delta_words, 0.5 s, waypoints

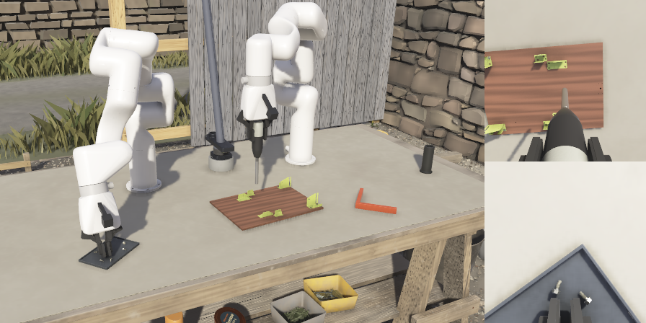R -370 733 1240, 17 94 -30, -87 0 -49, 8. L 50 484 1508, 0 100 0, -91 0 -43, 34. Camera 765, 0 36 93, 100 -1 0

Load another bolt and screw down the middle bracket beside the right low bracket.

R right 1 down 2 close 6 L up 1 close 14
